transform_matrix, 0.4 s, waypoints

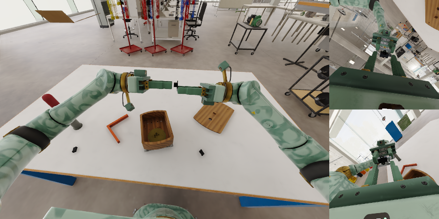R 481 -19 1068, 0 100 0, 87 1 -50, 34. L 487 24 1080, 2 -100 0, 87 1 -49, 39. Base. Head 6 48. Camera 175 7 1299, 67 6 -74, 10 -100 0
right matrix: 0.499 0.867 -0.005 0.481 0.001 0.005 1.000 -0.019 0.867 -0.499 0.002 1.068; gripper: 0.034
left matrix: -0.487 0.873 0.015 0.487 -0.008 0.013 -1.000 0.024 -0.873 -0.487 0.001 1.080; gripper: 0.039
base: 0.000 0.000 0.000
head: 0.096 0.833

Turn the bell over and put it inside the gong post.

right matrix: 0.499 0.867 -0.005 0.481 0.000 0.005 1.000 -0.019 0.867 -0.499 0.002 1.068; gripper: 0.024
left matrix: -0.487 0.873 0.016 0.487 -0.008 0.014 -1.000 0.016 -0.873 -0.487 0.000 1.080
